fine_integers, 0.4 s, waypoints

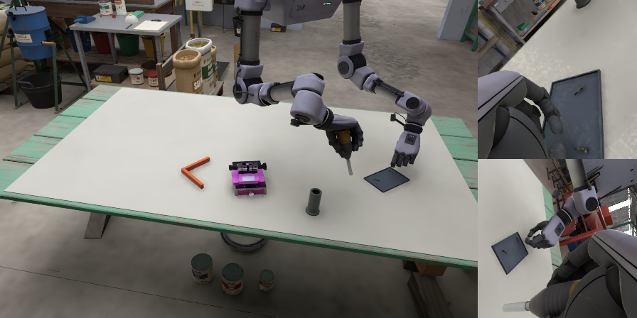R 438 -142 238, 45 22 -86, -16 97 17, 26, tips 15 22 124, 22 64 125, 5 62 126, -12 56 122, -30 57 109. L 437 190 42, 0 0 -100, -44 90 0, 1, tips 15 -35 108, 22 -58 109, 5 -43 74, -11 -40 66, -27 -38 59. Base. Camera 986 -924 827, -67 46 -58, 56 83 1
43789,-14189,23802,-1542,26336,2777,2557,1457,2240,12406,2198,6416,12547,500,6177,12641,-1151,5553,12192,-3016,5705,10939,43662,19011,4236,7134,-30554,-36,88,1526,-3471,10815,2185,-5778,10923,500,-4339,7417,-1131,-4018,6633,-2710,-3785,5935,0,0,0

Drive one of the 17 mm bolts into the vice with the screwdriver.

43797,-14209,23900,-1544,26340,2763,1076,1908,6138,10909,1999,3632,11260,500,5086,12211,-1178,5547,12195,-3035,5698,10940,43481,18888,3087,6379,-30750,-223,83,1530,-3477,10749,2170,-5803,10919,500,-4341,7429,-1135,-4018,6643,-2713,-3784,5927,7,-4,-1
